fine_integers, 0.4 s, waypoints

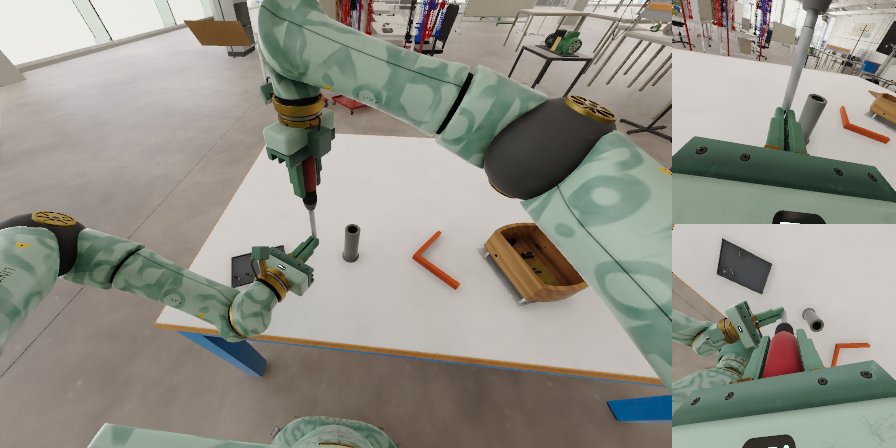R 505 93 1039, 2 2 -100, 87 -50 1, 35. L 495 95 873, 90 -42 -11, -42 -91 0, 3. Base. Head 6 48. Camera 176 8 1299, 67 6 -74, 10 -100 0
50515,9312,103926,-27152,-15713,-357,3479,49519,9534,87262,20987,-4613,18745,285,0,0,0,960,8329

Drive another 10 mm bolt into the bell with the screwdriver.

50357,9377,104319,-27123,-15664,-275,2433,49567,9507,87428,20910,-4643,18847,1579,0,0,0,960,8329
